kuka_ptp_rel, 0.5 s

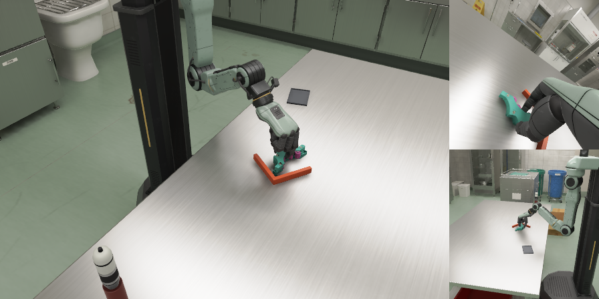R joints 34 -5 126 5 -81 -9, 470 -218 791, 5 -4 -100, 91 -42 6, 9, tips 17 36 149, 21 75 150, 8 54 76, -13 52 68. Torso joints 563. Base. Camera 694 -1130 1542, -33 71 -63, 91 41 -1

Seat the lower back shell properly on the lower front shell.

GRIP(0.0)
